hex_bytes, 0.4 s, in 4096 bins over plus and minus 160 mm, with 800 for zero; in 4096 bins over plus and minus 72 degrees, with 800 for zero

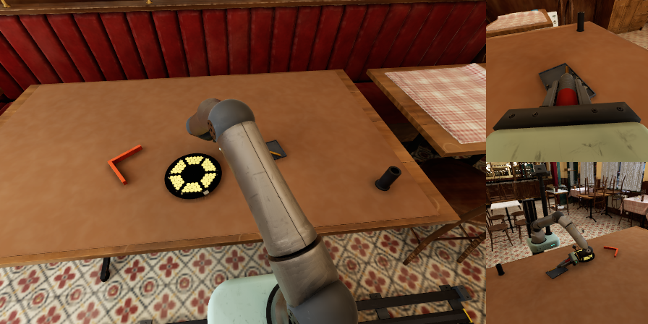R 38 605 582, 92 37 -11, -11 0 -99, 30. Base. Camera 652, 0 77 64, 100 0 0

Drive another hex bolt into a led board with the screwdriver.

7FA86D8448848017CCFF8800800800
